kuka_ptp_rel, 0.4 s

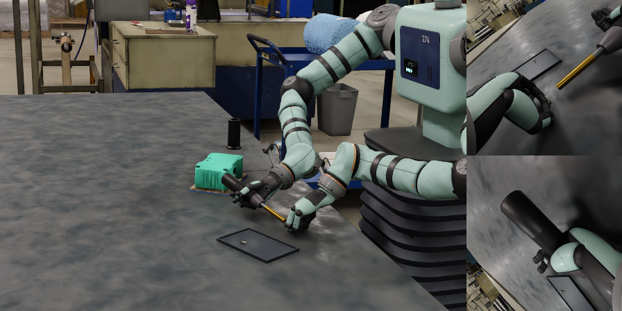R joints 60 19 -87 81 0 -65 -74, 559 47 54, 87 45 21, 27 -7 -96, 0, tips 15 55 94, 19 40 104, 5 33 103. L joints 31 42 -57 113 29 -94 134, 448 155 -4, 17 -23 -96, -87 -50 -4, 0, tips 16 -34 88, 16 -45 90, 5 -38 53. Torso joints 247. Base. Camera 944 1467 566, -25 -93 -27, -97 25 3

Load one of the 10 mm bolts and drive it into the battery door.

R: PTP_REL {A1 0.82, A2 -1.16, A3 -1.52, A4 -1.23, A5 -0.09, A6 1.41, A7 -1.69}
R: SET_thumb({thumb_x 1.2, thumb_y -0.1, thumb_z -0.3})
R: SET_index({index_x -0.7, index_y 0.7, index_z 0.3})
